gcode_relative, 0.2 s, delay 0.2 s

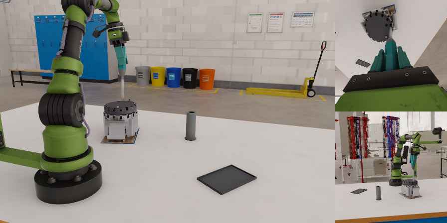R 456 76 302, 4 -20 -98, 96 29 -2, 36. Camera -504 -452 383, 91 31 -26, 33 -94 1

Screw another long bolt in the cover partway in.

G91 G1 X-1.3 Y0.0 Z-0.6 A0.0 B0.0 C0.0 S0.3
